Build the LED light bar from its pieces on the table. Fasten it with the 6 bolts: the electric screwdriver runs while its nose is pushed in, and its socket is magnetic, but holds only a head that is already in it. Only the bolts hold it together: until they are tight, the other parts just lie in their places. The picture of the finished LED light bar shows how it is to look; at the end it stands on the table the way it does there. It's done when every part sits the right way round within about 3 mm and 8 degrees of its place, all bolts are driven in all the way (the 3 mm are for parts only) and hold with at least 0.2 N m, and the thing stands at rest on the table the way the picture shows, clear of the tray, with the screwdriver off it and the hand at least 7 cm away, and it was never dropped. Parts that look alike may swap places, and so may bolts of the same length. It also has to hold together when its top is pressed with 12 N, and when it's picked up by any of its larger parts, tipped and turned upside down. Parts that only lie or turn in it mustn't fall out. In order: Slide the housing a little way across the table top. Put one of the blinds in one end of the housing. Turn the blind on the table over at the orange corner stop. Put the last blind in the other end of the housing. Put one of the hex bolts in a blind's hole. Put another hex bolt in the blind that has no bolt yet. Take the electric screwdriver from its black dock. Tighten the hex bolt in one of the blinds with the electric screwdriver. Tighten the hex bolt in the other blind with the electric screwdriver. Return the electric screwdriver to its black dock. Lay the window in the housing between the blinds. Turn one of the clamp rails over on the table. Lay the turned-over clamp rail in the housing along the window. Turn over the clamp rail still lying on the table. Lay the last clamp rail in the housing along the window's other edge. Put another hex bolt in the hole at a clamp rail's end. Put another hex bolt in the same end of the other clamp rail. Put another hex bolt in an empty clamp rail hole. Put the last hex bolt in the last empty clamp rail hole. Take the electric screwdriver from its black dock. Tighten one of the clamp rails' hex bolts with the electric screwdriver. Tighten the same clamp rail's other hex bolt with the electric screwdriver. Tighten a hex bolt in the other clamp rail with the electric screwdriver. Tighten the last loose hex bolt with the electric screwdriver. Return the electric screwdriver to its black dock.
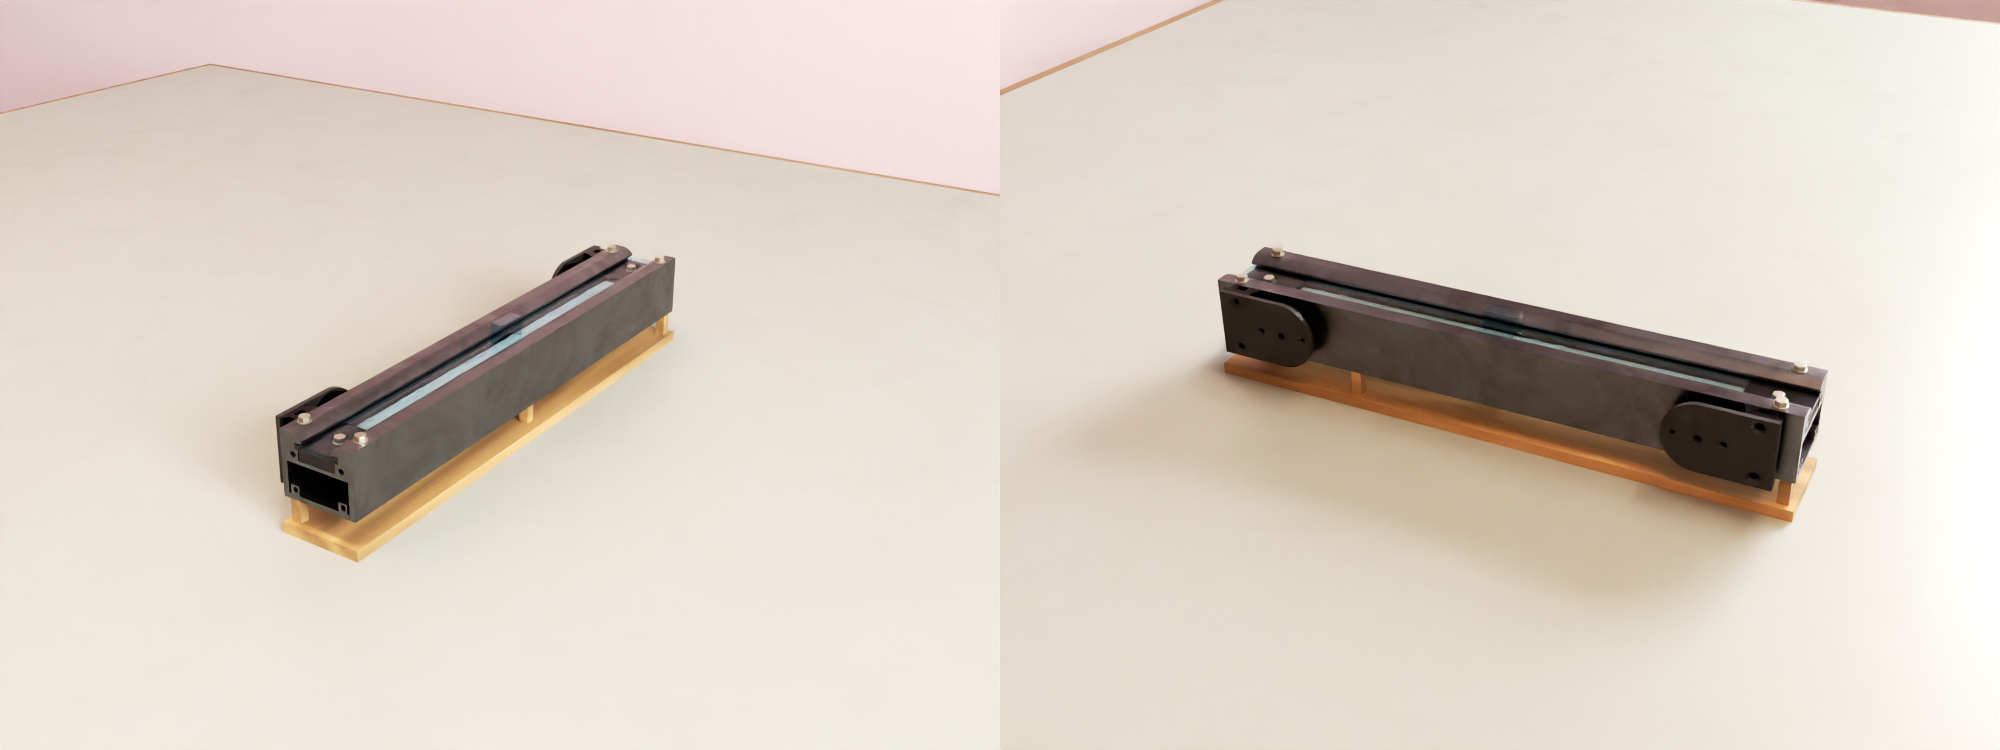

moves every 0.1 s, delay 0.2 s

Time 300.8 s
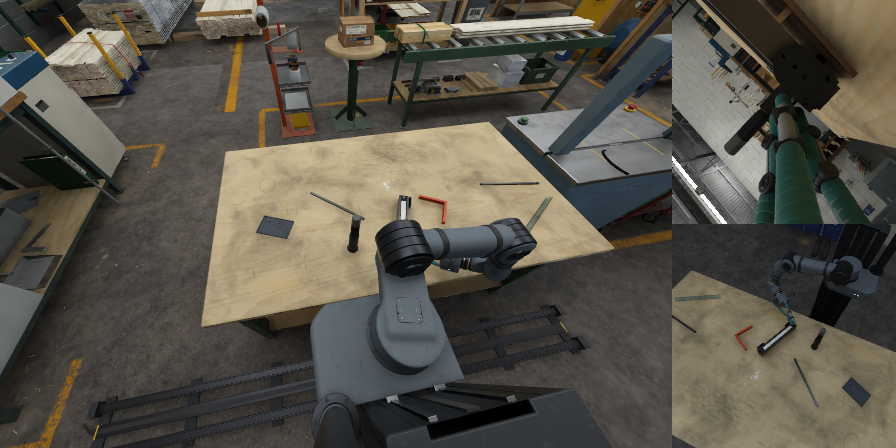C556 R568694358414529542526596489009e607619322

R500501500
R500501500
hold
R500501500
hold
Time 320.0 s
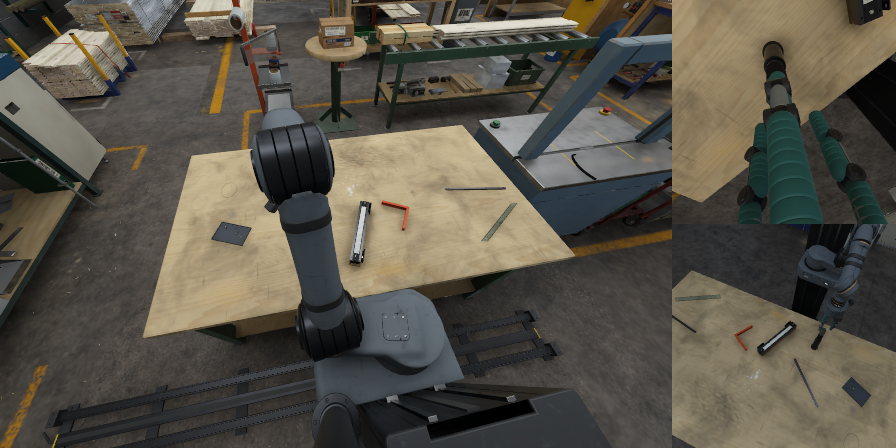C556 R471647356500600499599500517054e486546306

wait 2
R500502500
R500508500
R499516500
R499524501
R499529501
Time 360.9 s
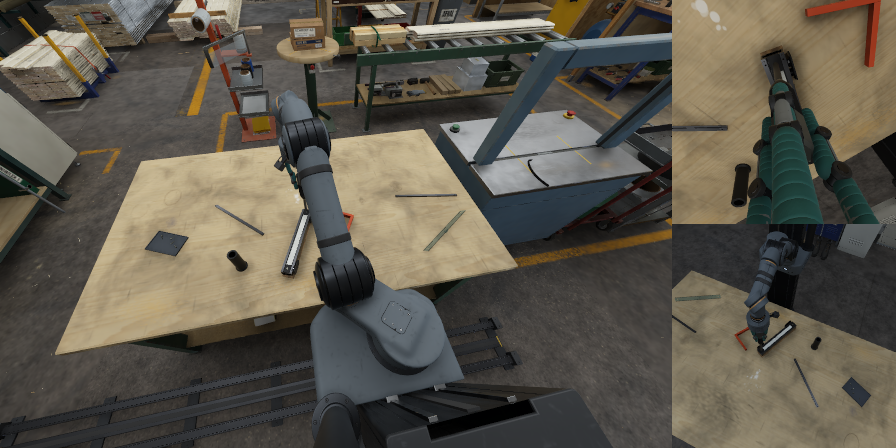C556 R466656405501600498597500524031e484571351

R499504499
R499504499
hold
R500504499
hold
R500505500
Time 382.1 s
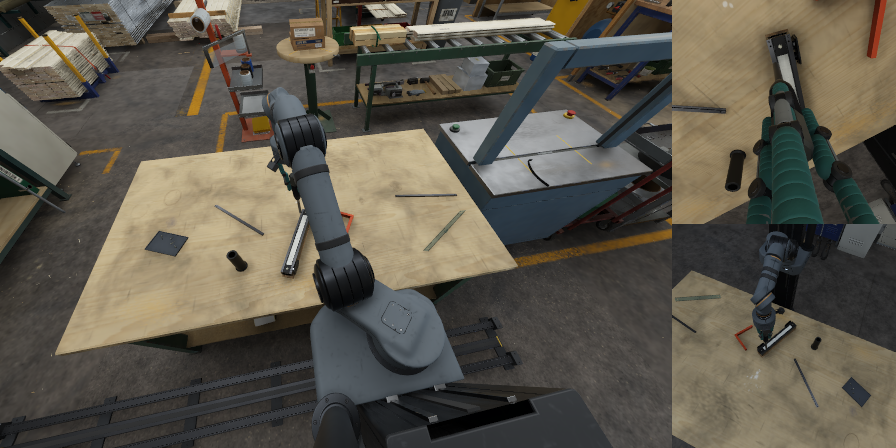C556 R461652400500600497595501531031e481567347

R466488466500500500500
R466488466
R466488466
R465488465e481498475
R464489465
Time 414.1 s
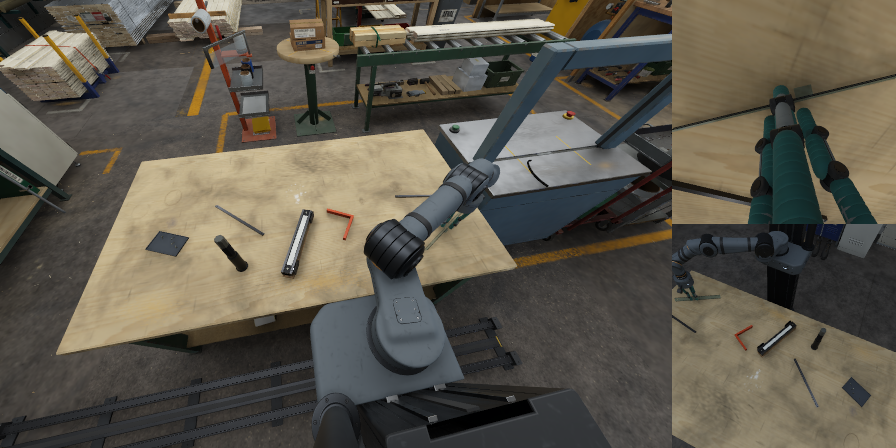C556 R625705394499600500471500404026e585607358

R496502505
R497503503500500500506
R498503502
R498503502500500500509
R499504501
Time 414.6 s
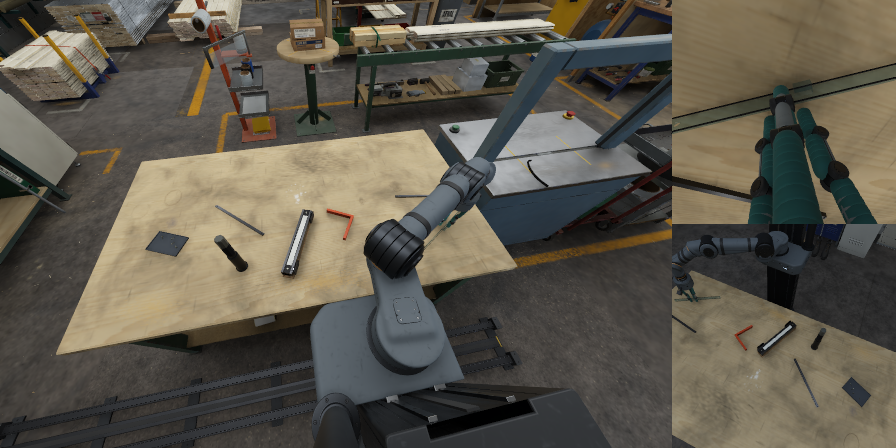C556 R622706396499600500472500404029e584607359

R500504501500500500507
R500503501
R499503501500500500507
R498503501
R498502502
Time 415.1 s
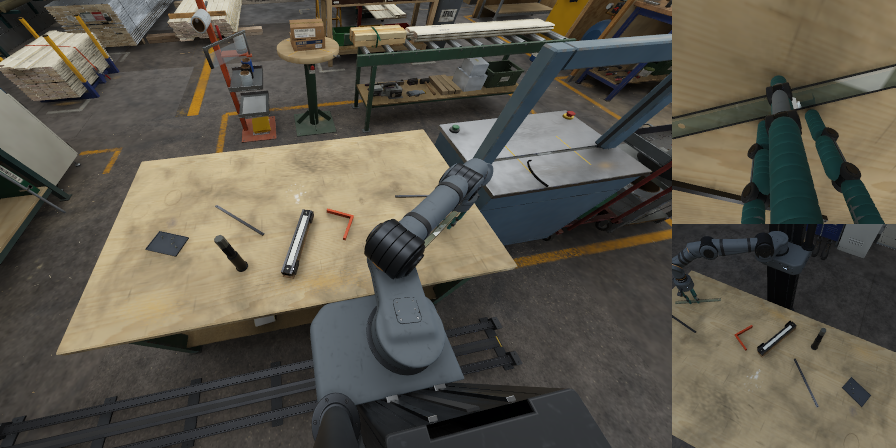C556 R622708397499600500472499404045e584609360

R499501501
hold
hold
hold
hold
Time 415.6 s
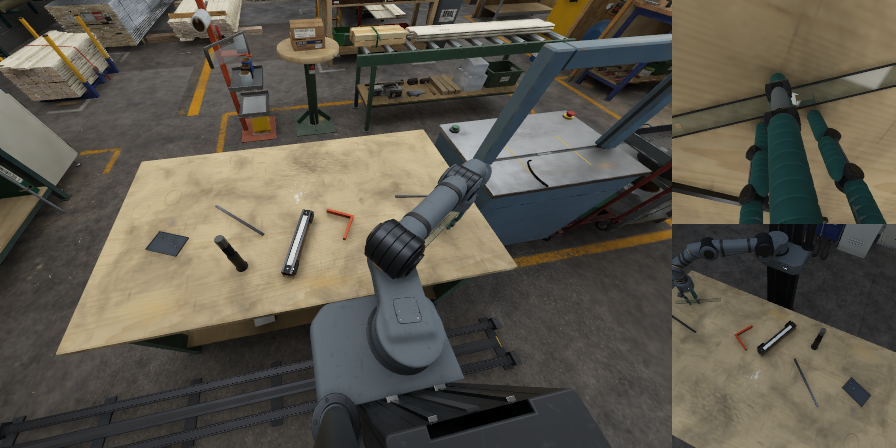C556 R621709397499600500472499404051e583609360

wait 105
R500499500
R499493500
R499487500500498500492
R497484498500492500500
R496485495500485500483
R495490491500480500500e493488494
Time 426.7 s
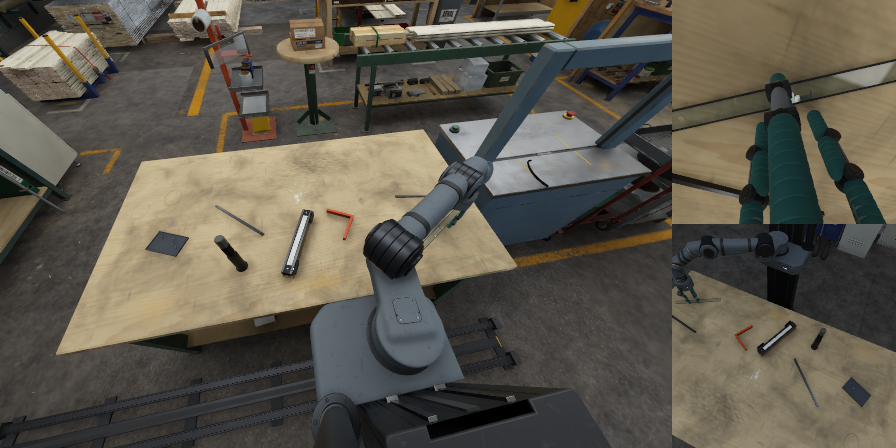C556 R621705397500600500474500403048e583607360

R494494489500477500490
R494496489500476500500
R494498490499478500497
R496505493499486501500
R499511497500494501500
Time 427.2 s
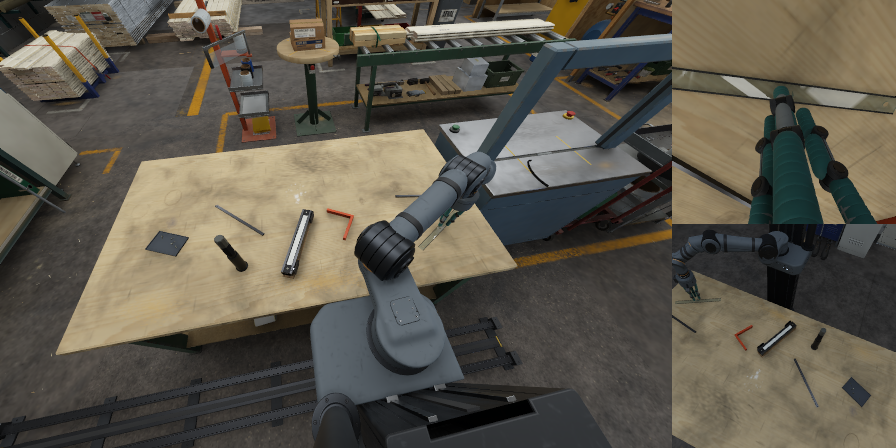C556 R618700392500600501514501401023e579599357

R501513500500498500500
R501511501
R500508501
R500507500
R499507499
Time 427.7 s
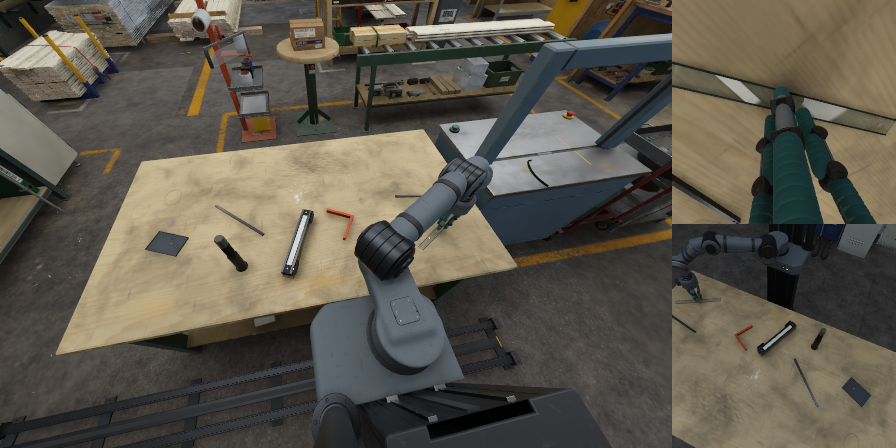C556 R618705391499600500523500403024e580602357

R499506499500500500486
hold
R500501500
hold
R500500500500500500497
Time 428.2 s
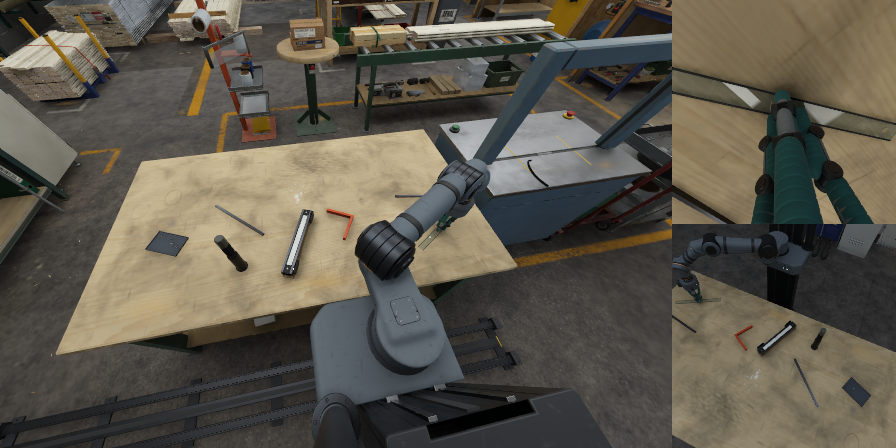C556 R617708391499600500523500403012e580604357

hold
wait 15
R500499500
R500492501
R500482501
R500467501
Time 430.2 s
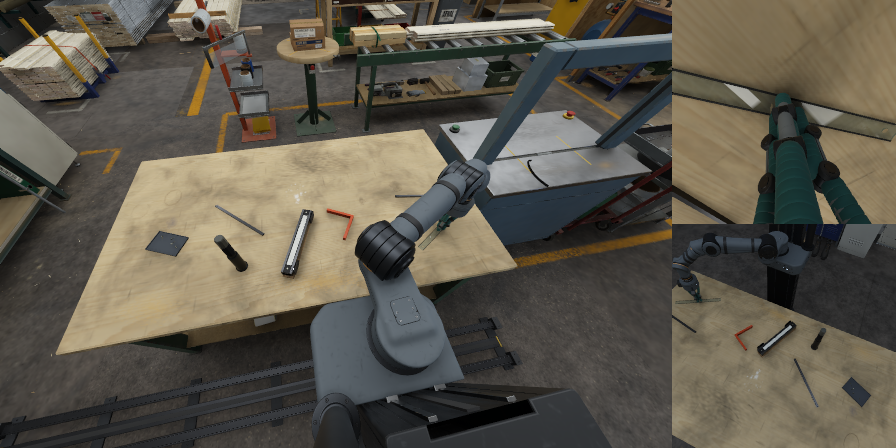C556 R617708391500600500523500403010e580604357

R496458500
R482459497500498500500
R467468494499496500500
R456481494499495501500e465478492
R451493494499495501500
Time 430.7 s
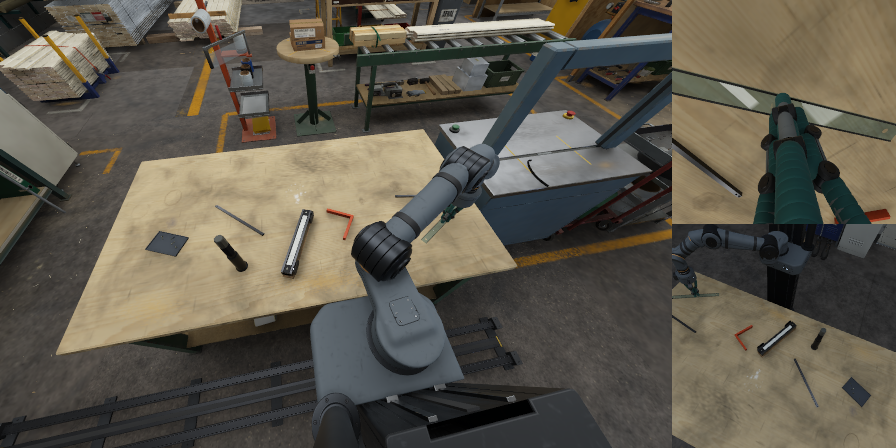C556 R614691391500600501524501403010e575590354

R449499494499495500500
R449499494499494500500
R449499494499494500500
R449499494499494501500
R448499493499494501500
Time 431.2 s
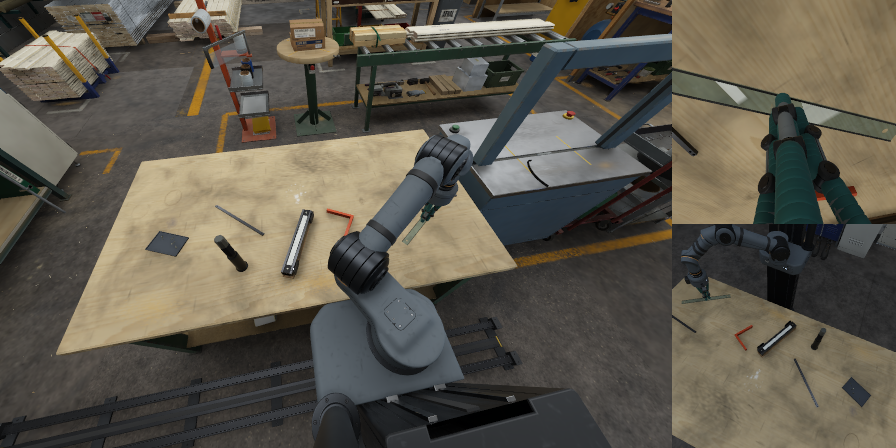C556 R589686387500600501534501406010e555580350

R448499492499494500500
R447498493499494500500
R447498493499494500500
R448498493499495501500e466494489
R448498494500495501500
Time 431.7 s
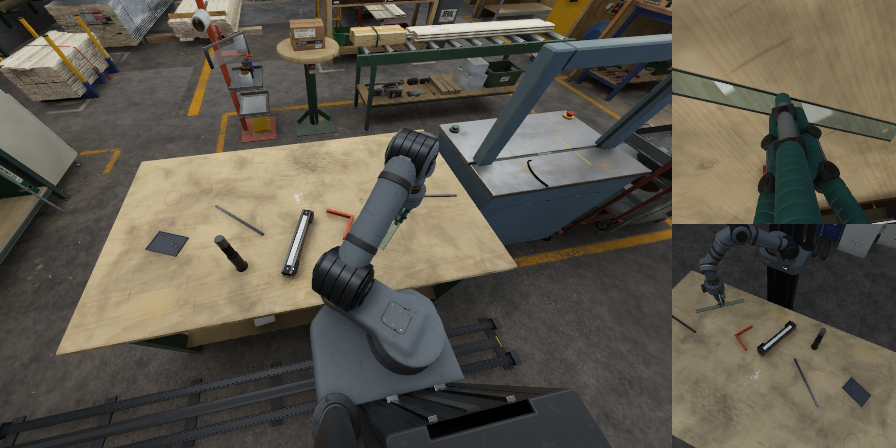C556 R563686384500600500543500410010e536573345

R448498494500494500500
R448498494499494500500
R448499493499494501500
R448499492499494501500
R449498491500494500500
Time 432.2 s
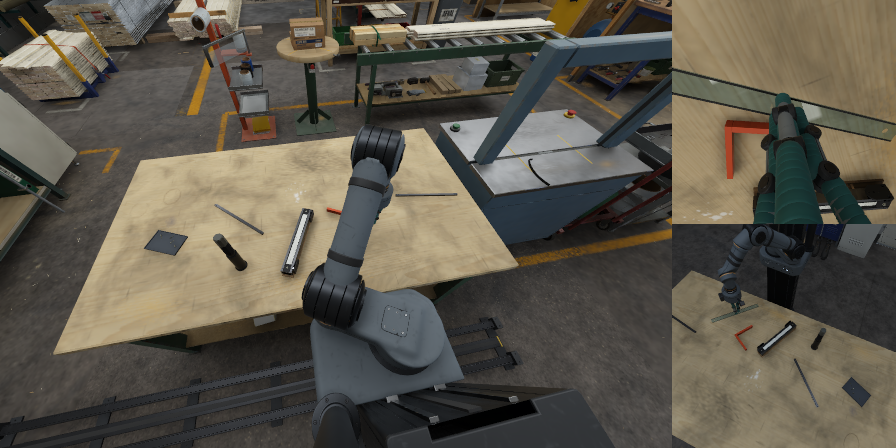C556 R532682380501600500554500416010e518567340

R449498492500494500500
R448498493500494501500
R448499494500494501500
R449499493500494500500
R449499492500494500500
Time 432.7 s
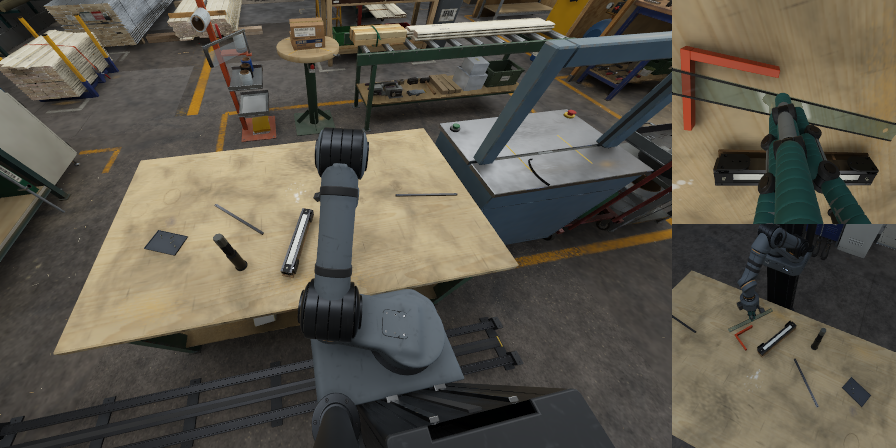C556 R503682375500600500563500422010e500565334

R449499494500494501500e471505490
R450499495499494501500
R450500494500495501500
R452504494500495500500
R464513495500496500500
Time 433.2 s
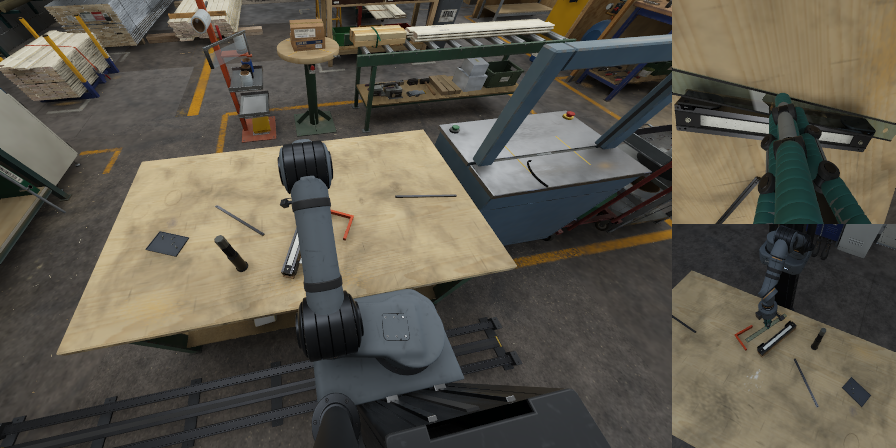C556 R475684372501600499571499430010e484569330

R479523497500497501500
R491525499
R498520501
R500510501
R501503500
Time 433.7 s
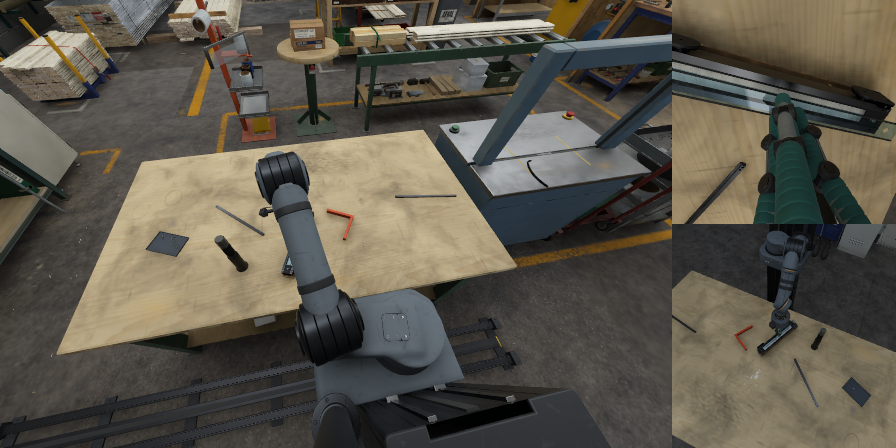C556 R459691369501600499576498435010e473577331

hold
hold
hold
hold
hold
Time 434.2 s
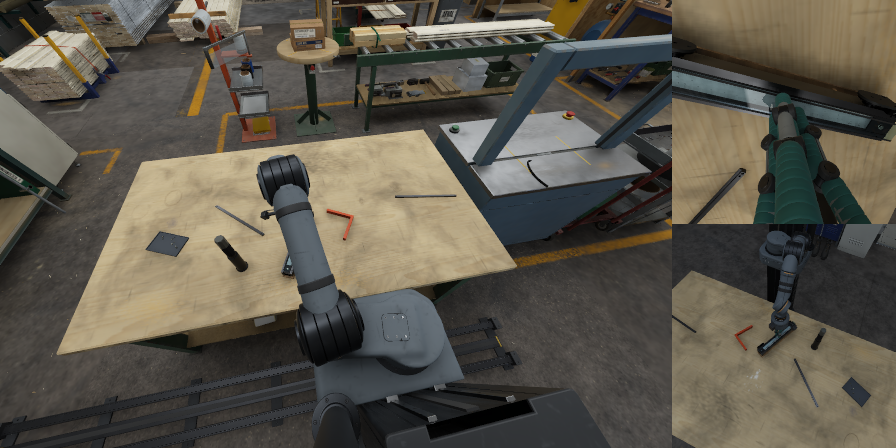C556 R459695369500600499576499435010e473578331

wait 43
R499501500501500500500
R499502500
R499502499
R499502500500500501500
R499502500
R500502499
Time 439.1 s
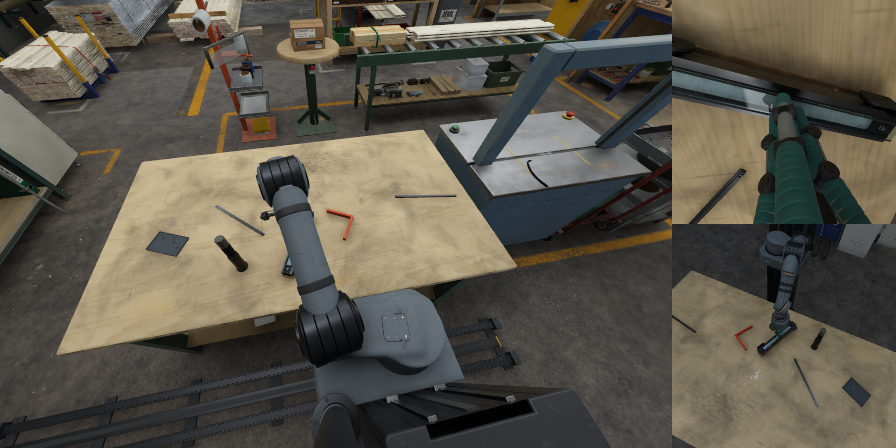C556 R459695369500600500576500435010e473579331

R500502499
hold
R500501500
R500501500
R500502500
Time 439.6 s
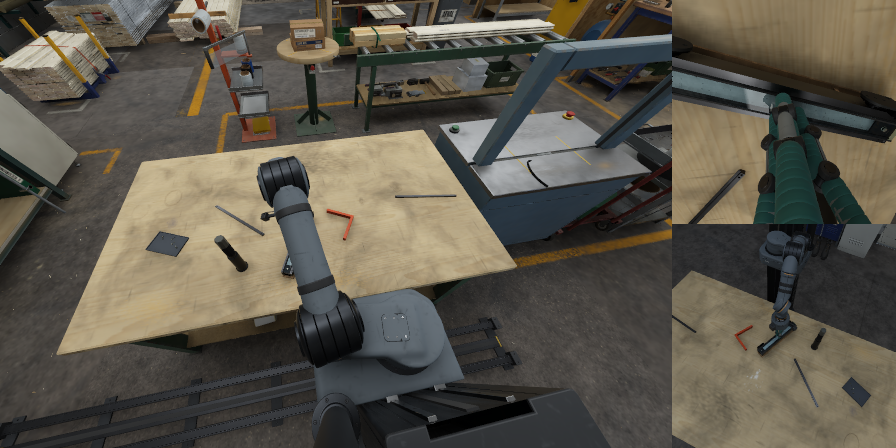C556 R459696369499600500576500435010e473579331

hold
R500500500
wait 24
R500500500500500500508
hold
hold
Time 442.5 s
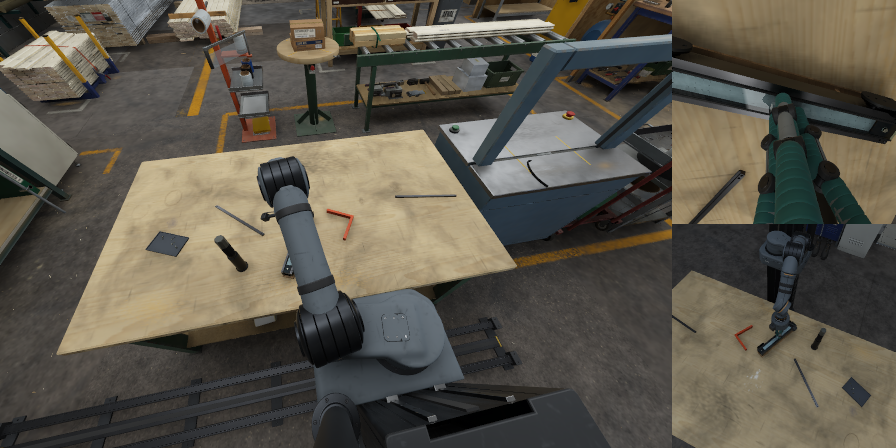C556 R459697369499600500576500435011e473579331

hold
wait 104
R500498500
R500490500
R502481502500499500505
R511474507500496500500
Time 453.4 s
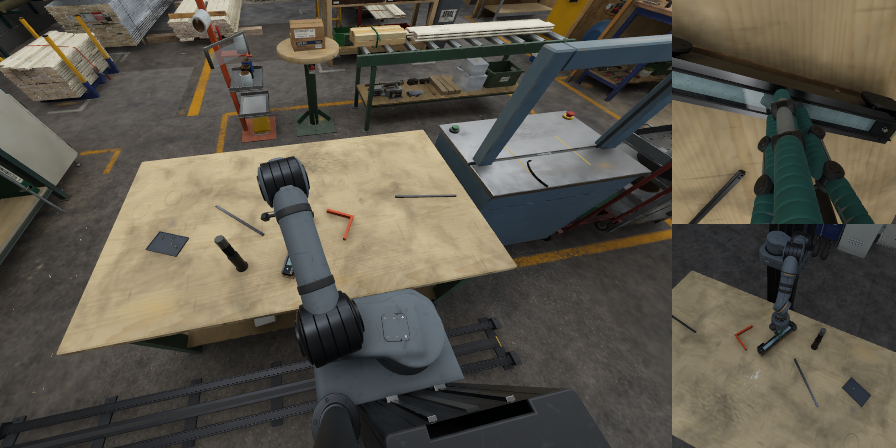C556 R459696369499600500576500435018e473579331

R523474514500491500500
R536484522500487500500
R544494526499484500503
R547499527499483500500
R547499527500482499500
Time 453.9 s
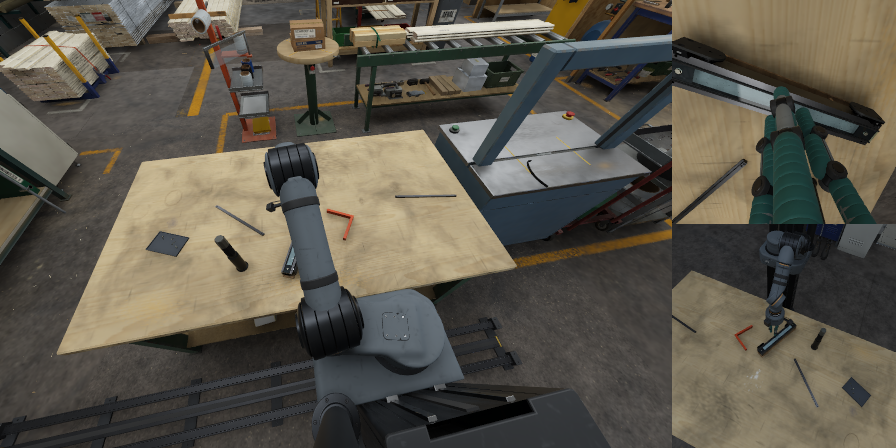C556 R468685375499600501583501445023e480571333

R547499526500482499503
R546499527500483500507
R547500527500483500500e529507520
R546501526500482500500
R545501525501482500503
